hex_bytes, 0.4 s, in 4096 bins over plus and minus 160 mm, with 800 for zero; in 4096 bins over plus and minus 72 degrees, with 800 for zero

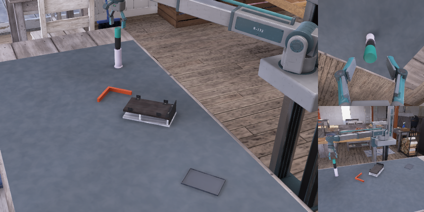R -207 843 2149, -3 100 -1, -83 -2 56, 69. Base. Camera 1097, 1 54 84, 100 -2 0

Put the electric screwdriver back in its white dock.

80F7F677080080080046F800800800
